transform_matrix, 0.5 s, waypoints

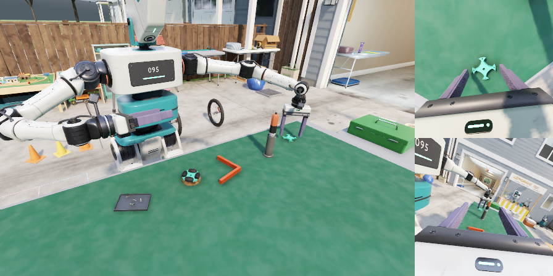R 399 -87 300, 0 100 0, 97 0 26, 92. L 464 639 35, -1 0 -100, -68 -73 1, 92. Base. Camera 1038 -371 583, -70 53 -48, 59 81 2
right matrix: -0.255 0.967 -0.004 0.399 -0.003 0.004 1.000 -0.087 0.967 0.255 0.002 0.300; gripper: 0.092
left matrix: 0.731 -0.682 -0.010 0.464 -0.682 -0.731 0.002 0.639 -0.009 0.006 -1.000 0.035; gripper: 0.092
base: 0.000 0.000 0.000

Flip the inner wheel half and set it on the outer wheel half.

left matrix: 0.731 -0.682 -0.011 0.464 -0.682 -0.731 0.001 0.639 -0.009 0.006 -1.000 0.015
